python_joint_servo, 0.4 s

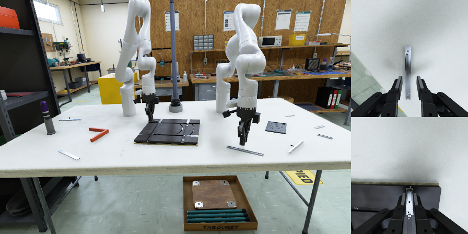R joints 58 27 20 137 -24 16 65, 284 -144 55, 6 0 -100, -99 14 -6, 13. L joints -3 49 -10 81 9 51 113, 614 303 59, 0 -1 -100, -85 53 0, 30. Camera 1373 41 430, -94 -3 -33, -2 100 -4
right.servo_j([1.007, 0.466, 0.351, 2.398, -0.419, 0.278, 1.135])
right.gripper.move(0.013)
left.servo_j([-0.052, 0.851, -0.173, 1.414, 0.162, 0.896, 1.967])
left.gripper.move(0.030)

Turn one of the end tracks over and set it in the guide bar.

right.servo_j([1.007, 0.465, 0.351, 2.398, -0.419, 0.279, 1.135])
right.gripper.move(0.008)
left.servo_j([-0.054, 0.865, -0.169, 1.414, 0.166, 0.881, 1.967])
